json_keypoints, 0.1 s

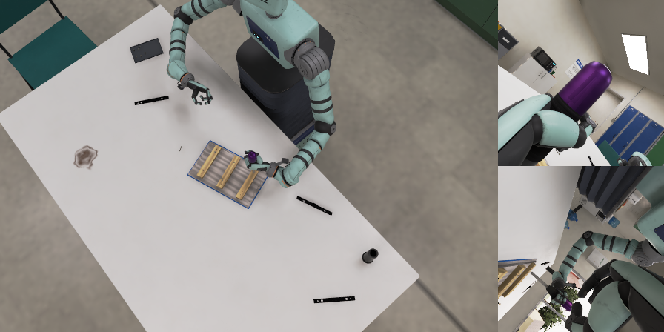R 447 -7 162, 54 83 -13, -84 54 0, 2, tips 15 29 90, 15 51 91, 5 36 62. L 447 285 190, -19 -97 13, -98 17 -12, 0, tips 31 -53 87, 16 -28 62, 5 -27 61. Base. Camera 833 875 1909, -19 -29 -94, -76 65 -5
{"right": {"points": [382.8, -107.2, 178.1, 456.8, -13.4, 162.3, 438.1, -1.2, 162.4], "thumb": [14.6, 28.7, 90.0], "index": [15.4, 51.0, 91.4], "middle": [5.5, 36.4, 62.0]}, "left": {"points": [469.4, 401.7, 173.5, 437.0, 286.7, 188.4, 456.5, 283.3, 190.9], "thumb": [30.6, -52.9, 86.9], "index": [16.2, -28.2, 62.0], "middle": [4.5, -27.1, 61.4]}, "base": [0.0, 0.0, 0.000]}

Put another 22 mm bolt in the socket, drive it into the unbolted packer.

{"right": {"points": [383.1, -106.9, 178.0, 456.9, -13.0, 162.3, 438.6, -1.1, 162.4], "thumb": [14.6, 29.5, 90.0], "index": [15.4, 51.1, 91.4], "middle": [5.5, 36.4, 62.1]}, "left": {"points": [469.7, 401.0, 168.6, 437.2, 286.1, 184.6, 456.7, 282.7, 187.1], "thumb": [27.9, -63.9, 79.9], "index": [18.2, -38.1, 42.2], "middle": [4.3, -38.1, 47.3]}, "base": [0.0, 0.2, 0.000]}
